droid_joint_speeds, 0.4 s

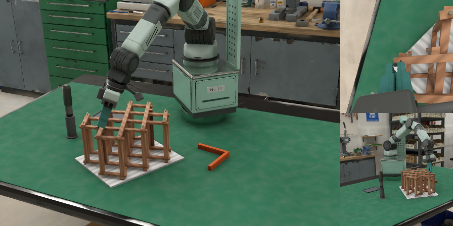R joints -58 51 -24 81 5 31 60, 507 371 211, 42 4 -91, -28 -94 -17, 6. Camera 739 1894 896, -27 -88 -40, -95 31 -3

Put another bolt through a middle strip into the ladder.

[0.02, 0.01, 0.01, 0.00, 0.01, -0.01, -0.01, 1.00]
